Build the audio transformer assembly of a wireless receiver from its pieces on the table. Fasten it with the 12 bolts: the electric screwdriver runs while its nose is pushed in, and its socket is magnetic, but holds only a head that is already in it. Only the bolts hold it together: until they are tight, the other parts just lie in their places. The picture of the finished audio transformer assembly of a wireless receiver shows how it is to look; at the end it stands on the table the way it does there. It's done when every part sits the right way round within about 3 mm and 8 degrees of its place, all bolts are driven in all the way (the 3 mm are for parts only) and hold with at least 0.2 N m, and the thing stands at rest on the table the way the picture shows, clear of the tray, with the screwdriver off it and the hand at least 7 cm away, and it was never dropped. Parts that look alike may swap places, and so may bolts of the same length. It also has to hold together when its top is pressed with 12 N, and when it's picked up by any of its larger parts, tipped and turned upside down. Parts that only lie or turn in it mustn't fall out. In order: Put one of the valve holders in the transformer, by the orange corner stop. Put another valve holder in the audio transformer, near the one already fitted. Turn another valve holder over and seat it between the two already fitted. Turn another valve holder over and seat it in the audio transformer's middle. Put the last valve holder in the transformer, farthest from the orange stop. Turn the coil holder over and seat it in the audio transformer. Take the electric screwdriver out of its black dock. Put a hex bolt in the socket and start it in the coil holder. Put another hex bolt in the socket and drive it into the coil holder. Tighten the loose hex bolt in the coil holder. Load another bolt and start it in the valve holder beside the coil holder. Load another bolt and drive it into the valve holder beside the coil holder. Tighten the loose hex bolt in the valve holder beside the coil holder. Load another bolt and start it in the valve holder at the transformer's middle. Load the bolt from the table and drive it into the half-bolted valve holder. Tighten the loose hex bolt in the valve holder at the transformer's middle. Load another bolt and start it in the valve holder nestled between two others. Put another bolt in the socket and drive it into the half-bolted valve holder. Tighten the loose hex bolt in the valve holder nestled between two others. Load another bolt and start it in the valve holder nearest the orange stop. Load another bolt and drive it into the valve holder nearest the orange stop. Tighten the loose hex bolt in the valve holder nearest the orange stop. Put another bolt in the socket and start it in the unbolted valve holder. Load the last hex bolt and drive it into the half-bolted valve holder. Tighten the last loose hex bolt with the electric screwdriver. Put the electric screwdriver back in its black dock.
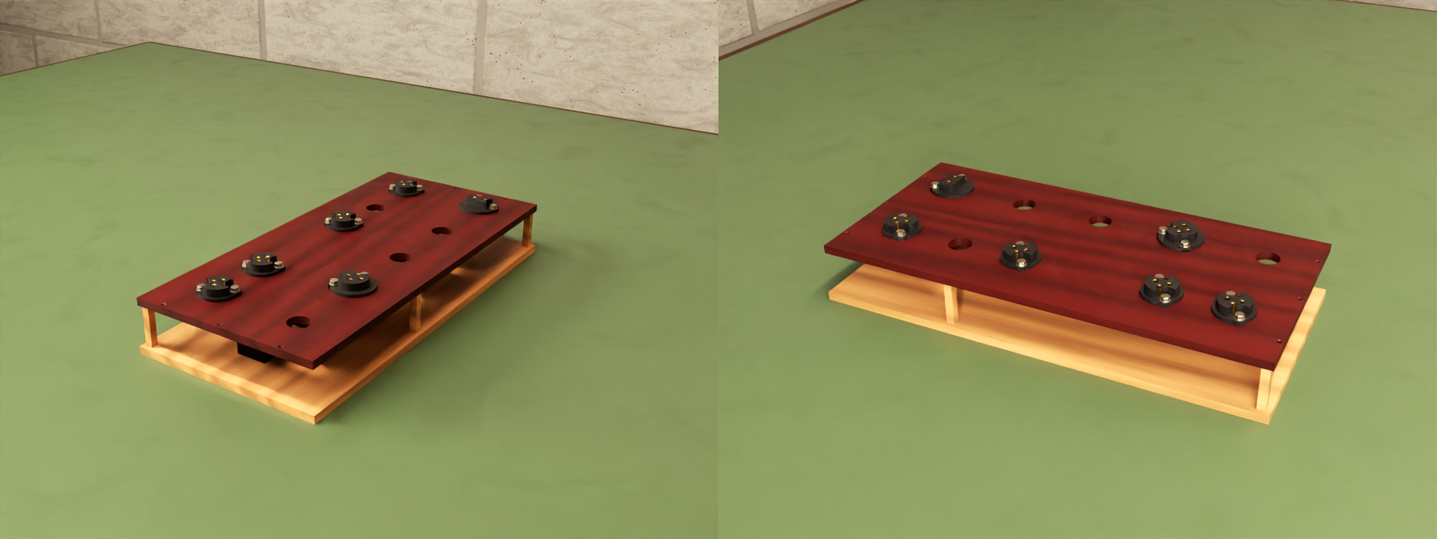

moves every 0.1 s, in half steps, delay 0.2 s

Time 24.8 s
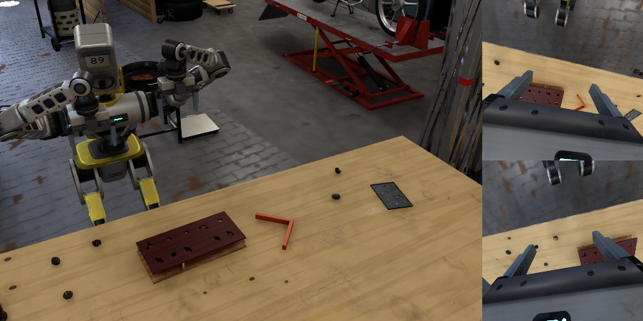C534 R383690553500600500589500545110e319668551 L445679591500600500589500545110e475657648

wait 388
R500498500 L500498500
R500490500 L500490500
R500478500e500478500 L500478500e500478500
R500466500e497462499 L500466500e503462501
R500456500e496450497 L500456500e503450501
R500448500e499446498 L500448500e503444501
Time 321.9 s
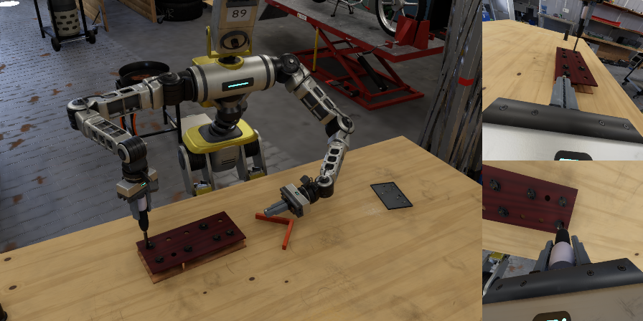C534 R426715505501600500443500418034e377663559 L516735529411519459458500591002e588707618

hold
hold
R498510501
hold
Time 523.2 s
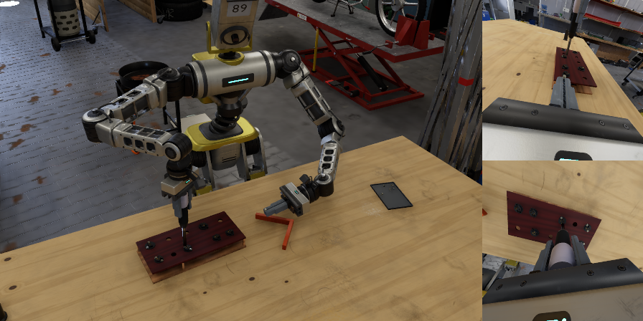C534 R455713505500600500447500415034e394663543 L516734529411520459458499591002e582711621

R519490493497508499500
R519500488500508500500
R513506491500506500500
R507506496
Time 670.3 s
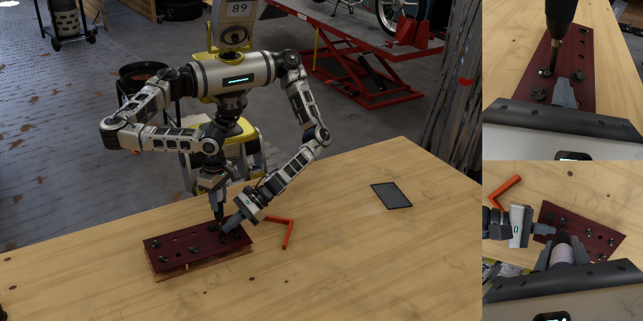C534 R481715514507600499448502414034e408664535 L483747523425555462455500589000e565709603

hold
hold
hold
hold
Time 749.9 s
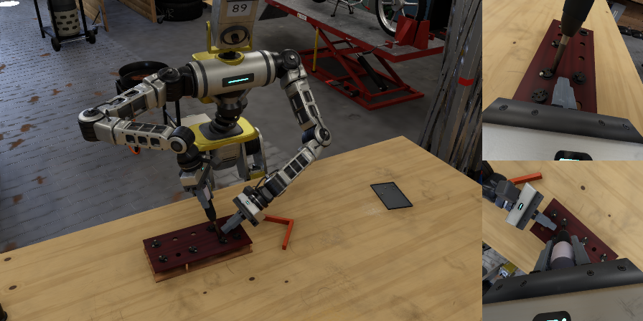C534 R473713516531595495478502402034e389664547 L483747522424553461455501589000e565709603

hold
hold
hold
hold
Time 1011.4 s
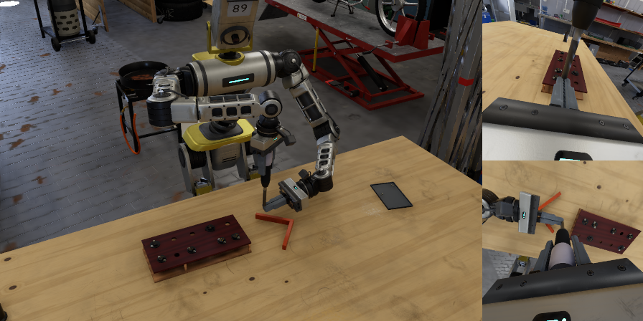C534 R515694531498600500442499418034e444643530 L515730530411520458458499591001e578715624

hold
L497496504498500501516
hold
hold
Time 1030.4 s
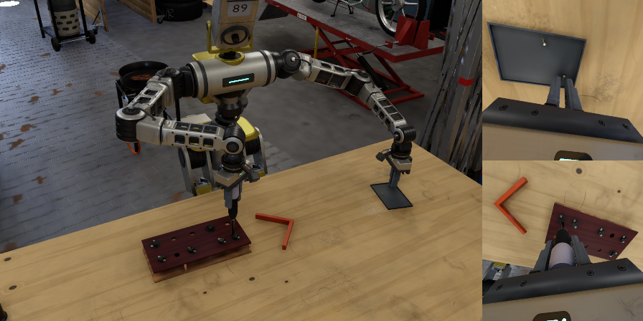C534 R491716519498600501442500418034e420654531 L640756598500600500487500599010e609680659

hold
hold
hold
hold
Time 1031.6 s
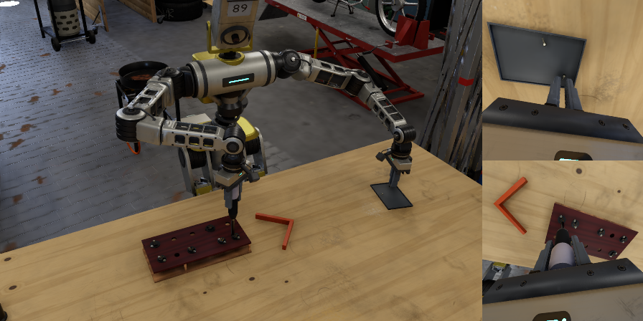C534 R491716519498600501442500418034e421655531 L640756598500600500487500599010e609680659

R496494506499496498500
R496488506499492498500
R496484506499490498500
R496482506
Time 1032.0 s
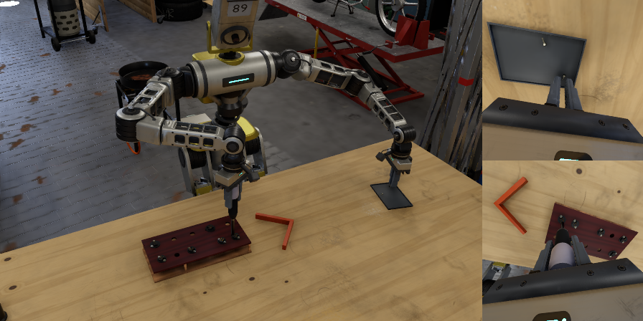C534 R491716519498600501443500418034e420654531 L640756598500600500487500599010e609680659

R496478506
R497468504
R497466504
R506472499498502501500
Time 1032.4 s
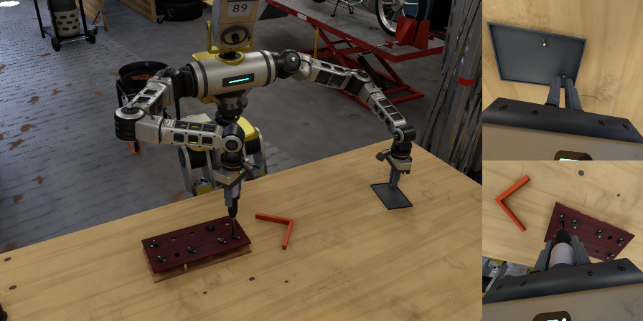C534 R491714519499600501447500415034e420654531 L640756598500600500487500599010e609680659

R515482495498506501500
R519492493500508500500
R515500495499508498500
R510502497
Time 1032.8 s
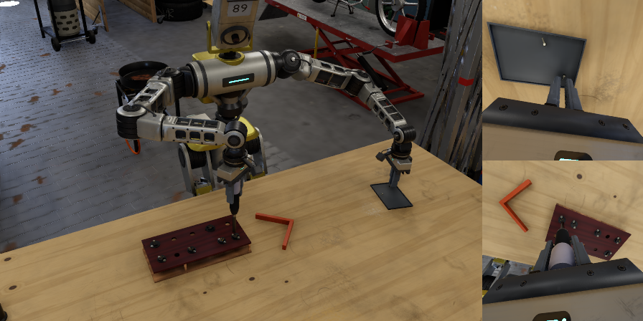C534 R493711518498600501445500416034e422652530 L640756598500600500487500599010e609680659

R504498500
hold
hold
hold
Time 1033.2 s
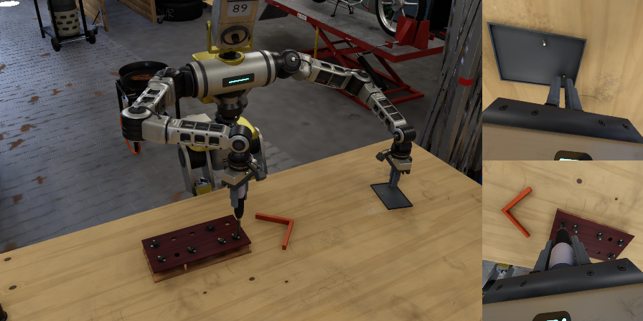C534 R496713516499600501442500418034e425653530 L640756598500600500487500599010e609680659

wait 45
R496490506
R496494506
R496496504
R496498504
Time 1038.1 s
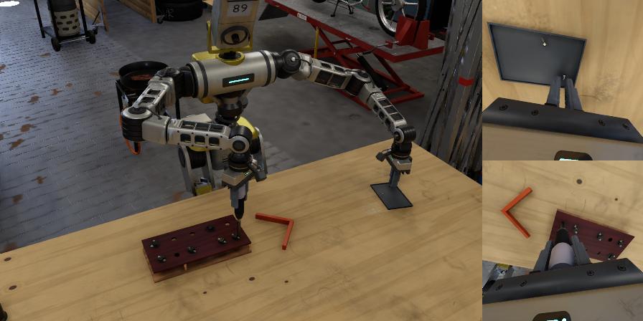C534 R496713516499600501442500418034e425654530 L640756598500600500487500599010e609680659

R496498506
R497502508
R496508509
R495510507
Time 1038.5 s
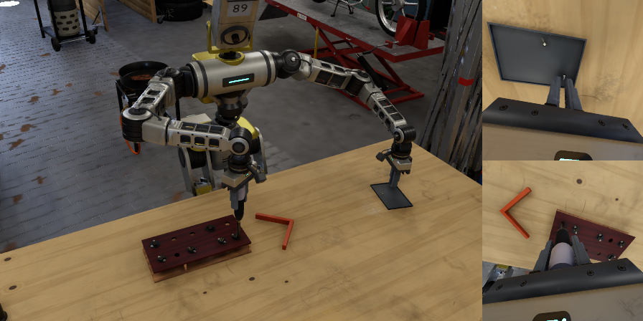C534 R496715516499600501442500418034e425654530 L640756598500600500487499599010e609680659

R495508507
hold
R496510509
hold
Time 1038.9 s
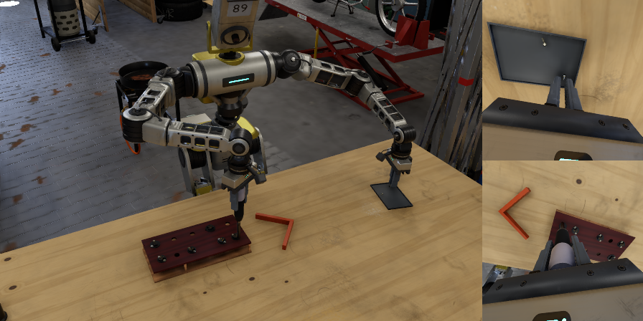C534 R495715515498600501442500418034e425655530 L640756598500600500487499599010e609680659

hold
R498504514
hold
hold
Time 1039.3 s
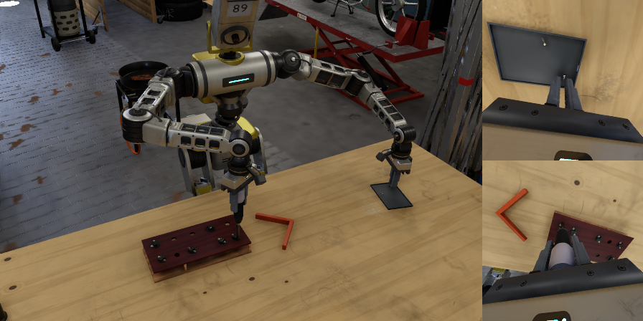C534 R495717515498600498442497419034e425655530 L640756598500600500487499599010e609680659

hold
hold
R498502514
hold
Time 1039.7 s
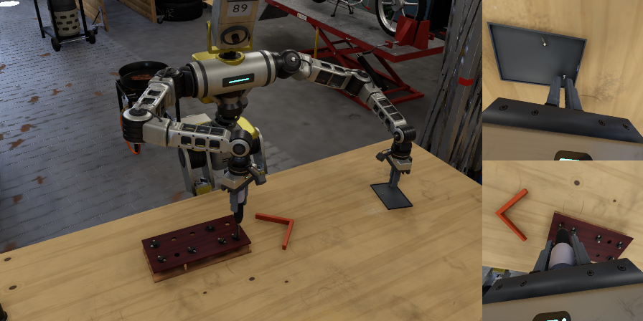C534 R495716515498600498442497419034e425655530 L640756598500600500487499599010e609680659

hold
hold
R498502514
hold
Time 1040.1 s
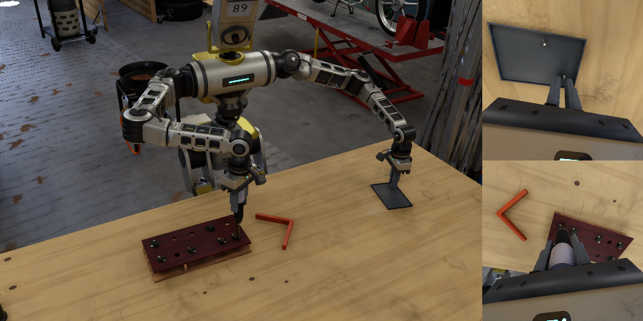C534 R495717515498600498442497419034e425655530 L640756598500600500487499599010e609680659

hold
hold
R496504515
R496504515
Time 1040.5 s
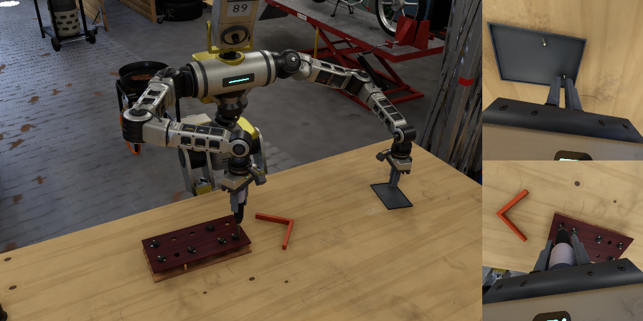C534 R495717515498600498442498419034e425655530 L640756598500600500487500599010e609679659

hold
hold
hold
hold
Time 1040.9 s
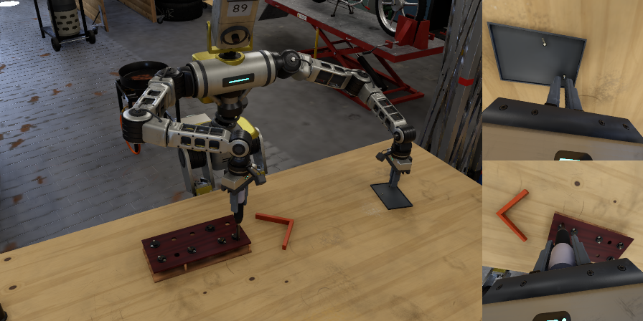C534 R495717515499600498442498418034e425655530 L640756598500600500487499599010e609680659

hold
hold
hold
hold
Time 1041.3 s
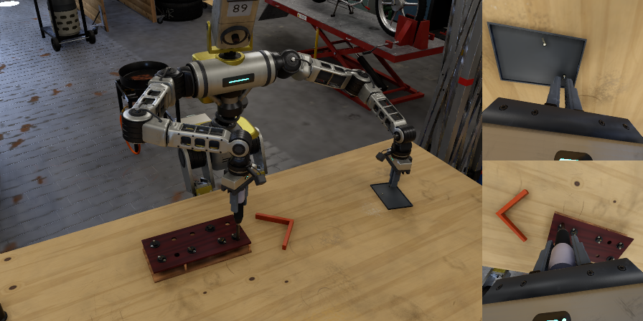C534 R495717515499600498442497418034e425655530 L640756598500600500487500599010e609679659

R495500516
R495492516506498499500
R495486516507494501500
R496484515507490501500
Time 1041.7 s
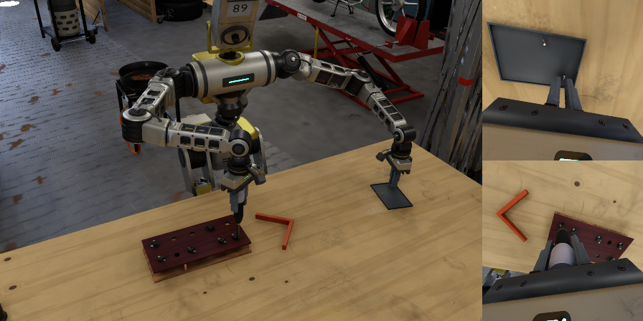C534 R495716515499600498442497418034e425655530 L640756598500600500487500599010e609680659

R496482513505492502500
R496476511
R496472509503498501500
R496466509
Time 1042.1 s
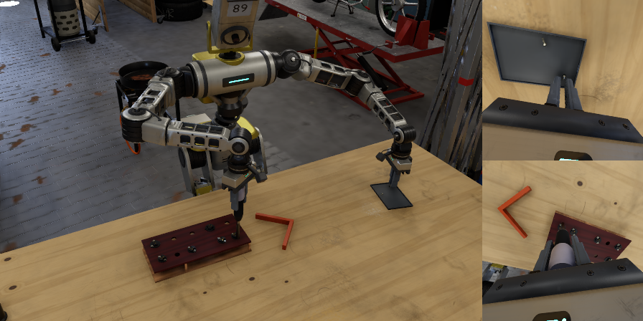C534 R495715515499600500447499415034e425654530 L640756598500600501487499599010e609680659

R499464507499502498500
R499466507499506498500
R498470505500508500500
R498474505498508501500
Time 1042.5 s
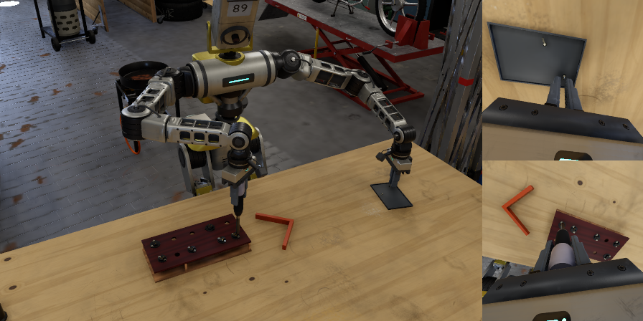C534 R495710516499600501446500416034e425653530 L640756598500600500487499599010e609680659

hold
R496486506499502498500
hold
hold
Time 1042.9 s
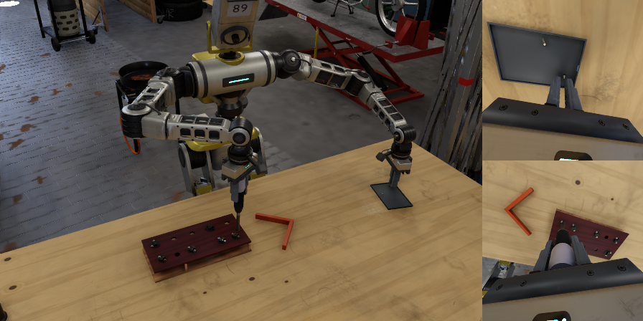C534 R495708516498600501442500418034e425651530 L640756598500600500487499599010e609680659

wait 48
R498490510
R502494513
R501502511
R497508508
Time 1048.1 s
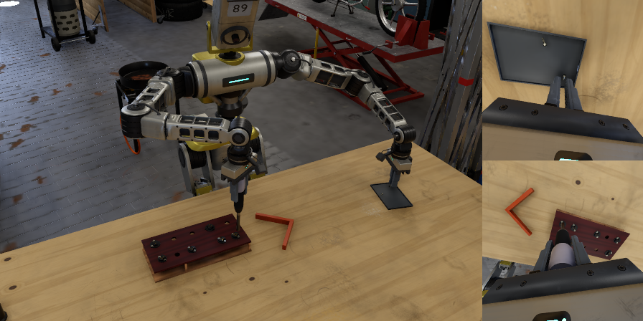C534 R496708516499600501442500419034e425651530 L640756598500600501487499599010e609680659

R496510504
R496510504
R496506504
R496502506
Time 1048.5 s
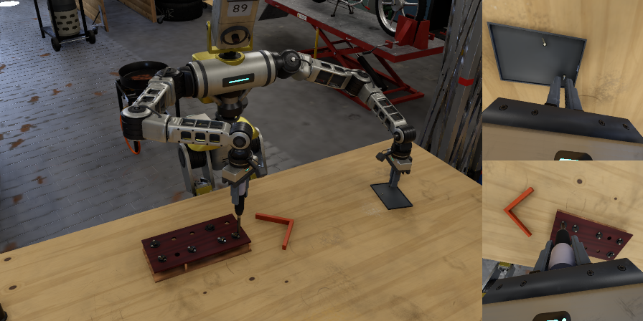C534 R496711516499600501442500419034e425653530 L640756598500600501487499599010e609680659

R499498507
R497498508
R496500506
R496504506
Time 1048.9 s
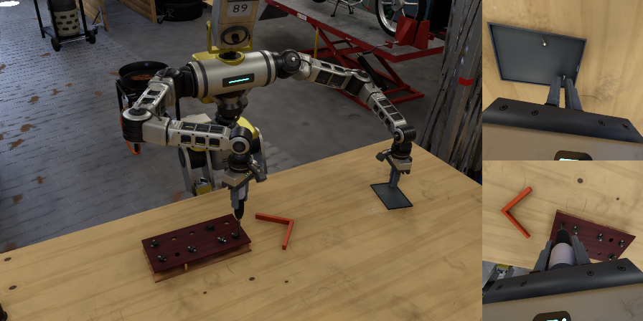C534 R496714516499600501442500418034e425655530 L640756598500600500487499599010e609679659

R496508506
R497510508
hold
R496510506
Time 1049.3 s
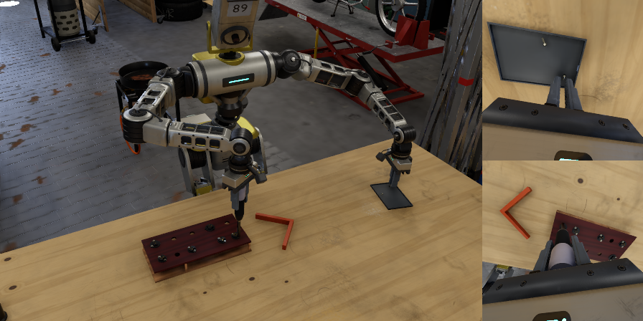C534 R496715516499600501442500418034e425655530 L640756598500600500487499599010e609680659

hold
R496506509
hold
R495506507
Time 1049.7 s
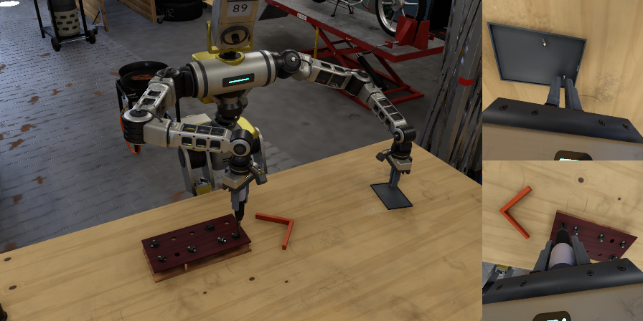C534 R496716516498600502442500418034e426655530 L640756598500600501487499599010e609680659

hold
hold
hold
hold
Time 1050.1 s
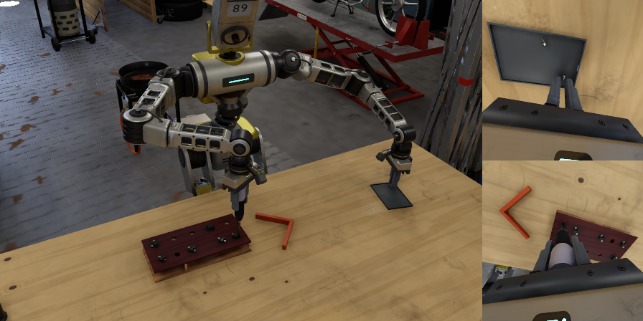C534 R496716516499600501442500418034e425655530 L640756598500600500487499599010e609680659

R496506506
hold
hold
hold
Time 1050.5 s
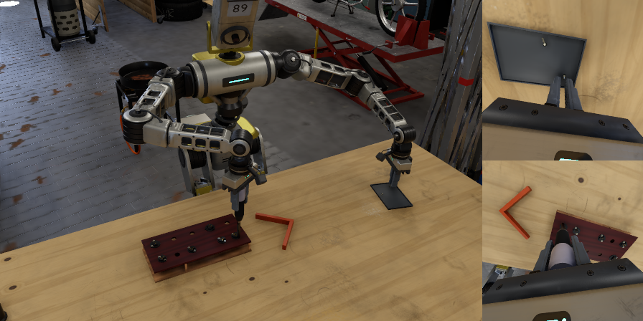C534 R496716516499600501442500418034e425656530 L640756598500600501487499599010e609680659

hold
hold
hold
R496506506
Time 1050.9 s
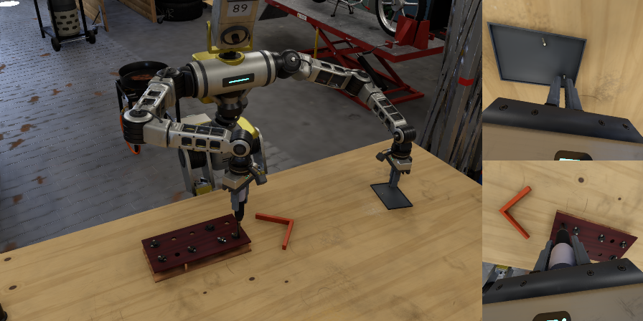C534 R496716516499600501443500418034e425656530 L640756598500600500487499599010e609680659

hold
hold
hold
hold
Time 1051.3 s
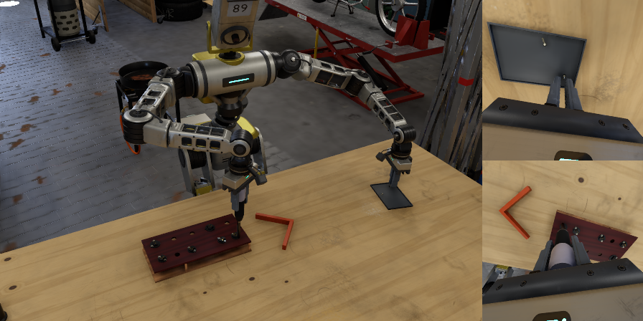C534 R496716516498600502442500418034e426656530 L640756598500600500487500599010e609679659

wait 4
R496498506497498499500
R496490506497496499500
R496486506497494499500
R496484506499490498500
R496482504
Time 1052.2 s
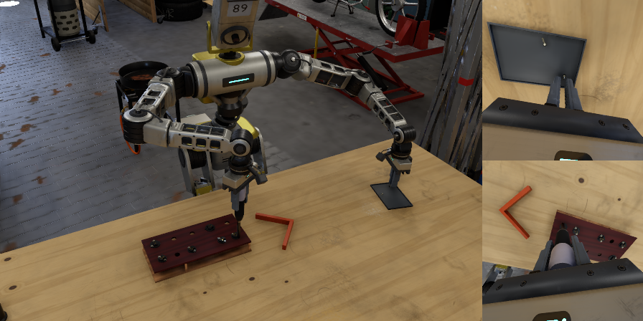C534 R496716516498600501443500418034e425655530 L640756598500600500487500599010e609679659

R496474504
R496466506498500501500
R496466506
R496466506498502501500
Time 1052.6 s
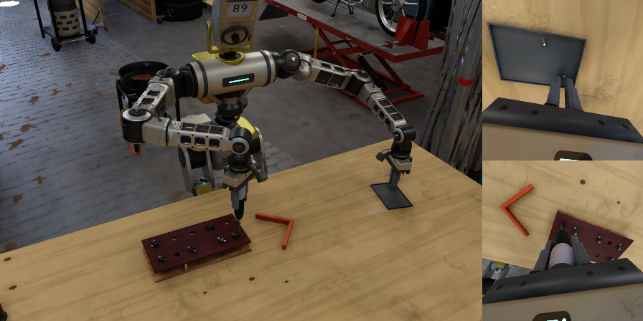C534 R496714516499600501447501415034e425655530 L640756598500600500487499599010e609680659

R496468506500506500500
R496474506499508498500
R496480506499508498500
R496484506
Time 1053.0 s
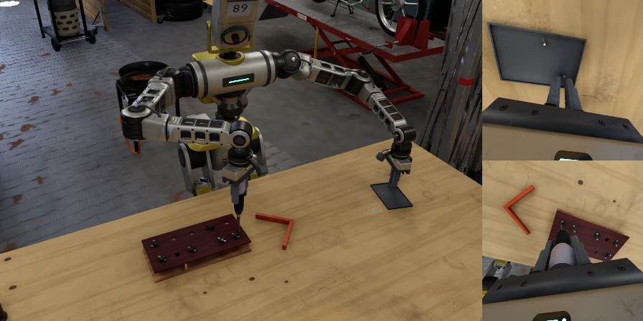C534 R496709516498600501445500416034e425653530 L640756598500600500487500599010e609680659

R498486505498502501500
R498488505
hold
hold
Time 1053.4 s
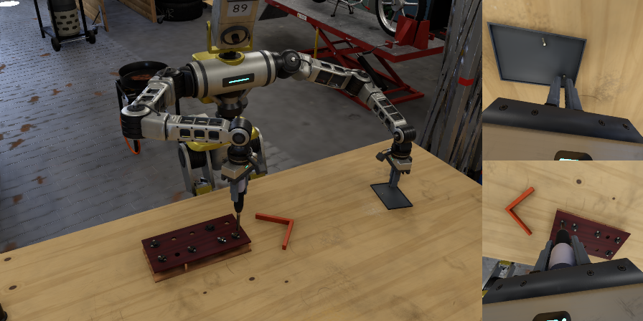C534 R496708516499600501442500418034e425652530 L640756598500600500487499599010e609680659

hold
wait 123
L497492504498500501503
L498492505
L498492505499500498496
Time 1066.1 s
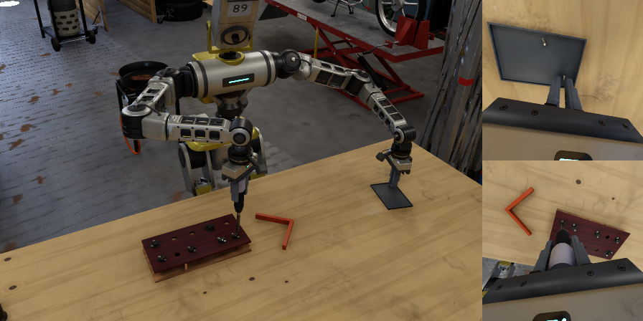C534 R496708516498600501442500418034e425652530 L640756598500600500487500599010e609679659

L499496507
L499502507
L498502505
L498498505
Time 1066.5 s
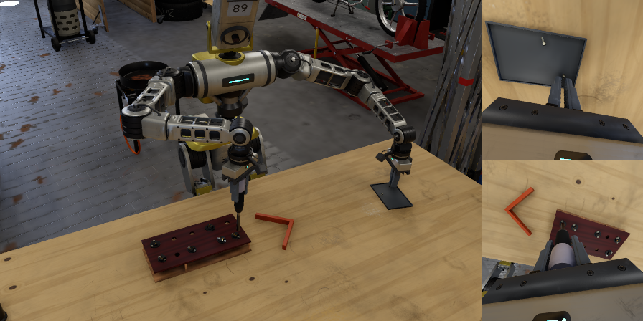C534 R496708516498600501442500418034e425652530 L641757598500600500487500599008e609680659

L498494505
hold
hold
hold
hold
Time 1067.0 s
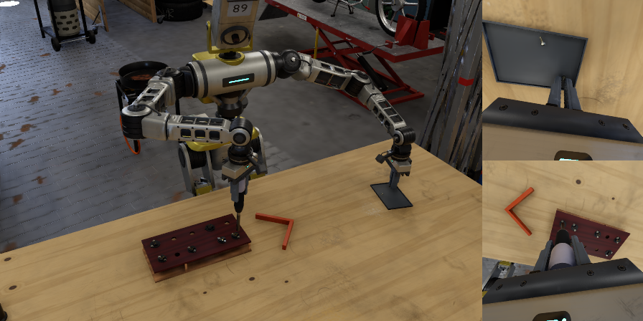C534 R496708516498600501442500418034e425652530 L641759598500600500487500599008e609680659

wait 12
L498492505498500501492
hold
hold
L497490504499500498500
R498486510
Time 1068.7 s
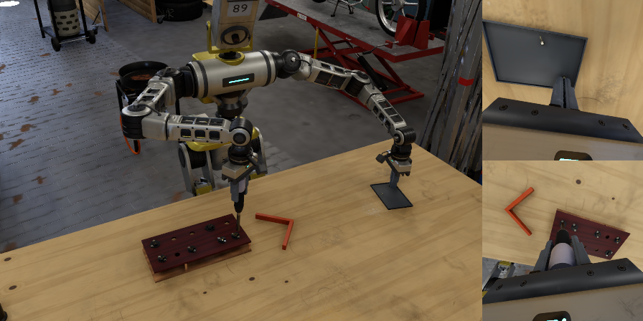C534 R496708516498600501442500418034e425652530 L641759598499600500487500599002e609680659

R504482513 L497486504
R515474521499500498500e513480500 L497478504
R530462529 L495466503
R544454538499500498500 L489458496497498504500
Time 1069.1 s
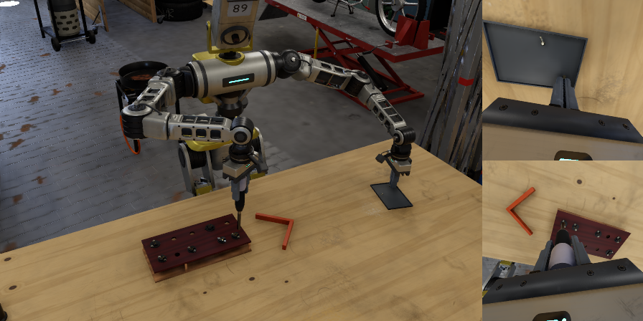C534 R497707517498600501442500418034e426652530 L641758598500600500487500599002e609680659

R556448544498500496500 L474454488497498508500
R560446548 L457454481495498512500
R550456542497500499500 L437464473491496518500
R537470533497500499500 L421472463489494523500
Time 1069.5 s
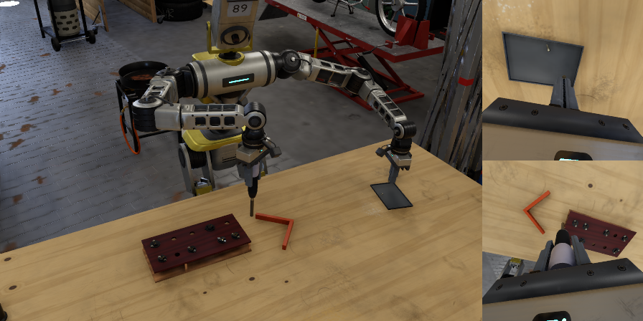C534 R508699525500600500442500418034e434647529 L637751596496600499486501599002e609678660

R522480521 L412480455488494526500
R510488511 L408484450488494526500
R504490507 L403484450489494528500
L400480452488494529500
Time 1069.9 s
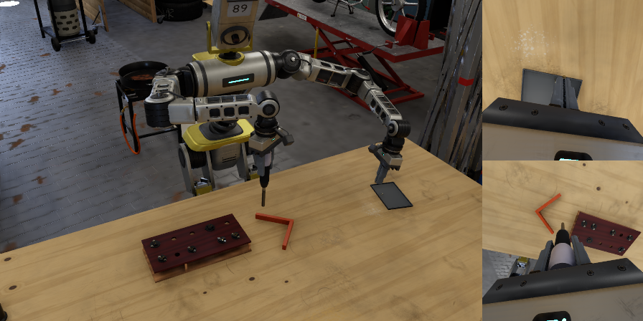C534 R515695530500600499442500418034e442644530 L620747586479597491482506598002e609678660

L400478452488492529500
R496490504 L402478451489492528500
L403482450490494530500
L403482450490496530500
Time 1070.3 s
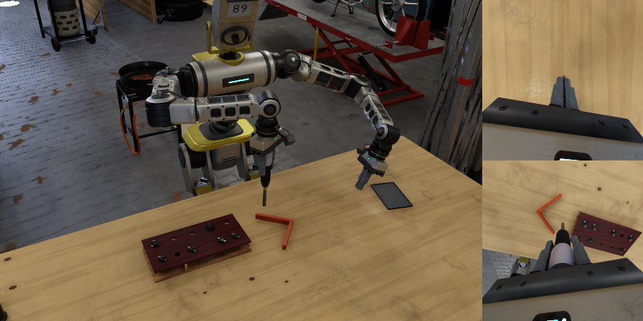C534 R516695530501600499442500418034e443644530 L601745576463591482476509597002e608683657

L402478453489496528500
L402476455489494528500
L405480458490494530500
L407482457490494530500
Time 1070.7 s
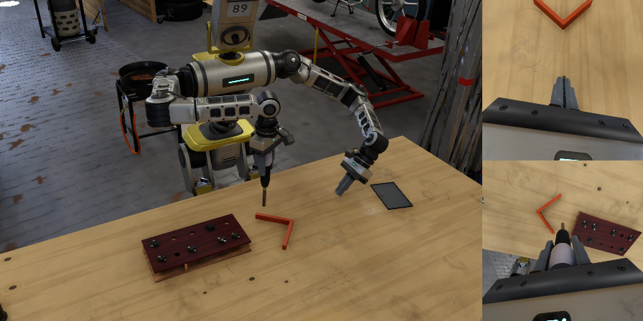C534 R515695530501600499442500418034e443644530 L578742563443578474469509595002e605690651

L407480453490494530500
L406478451490496530500
L407480453492496529500
L408480455492496529500
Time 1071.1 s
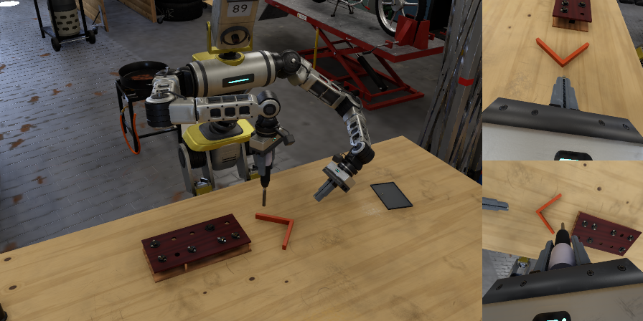C534 R515695530501600499442500418034e443644530 L558739553428561467463508593002e600698644

L410480455492496529500
L411480457492496529500
L411482457492496529500
L414484458491498527500
